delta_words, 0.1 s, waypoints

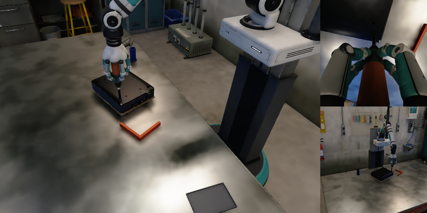R -173 570 862, -2 100 -1, 2 -1 -100, 30, tips 0 -22 146, 22 -7 145, 14 19 146, -14 19 146, -22 -7 146. Base. Camera 773, 2 65 76, 100 -2 0

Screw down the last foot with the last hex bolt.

R left 1 up 1 away 1 tipaway 0 close 15t497522487i478507487m481477482r517470477l531513478 B500500500
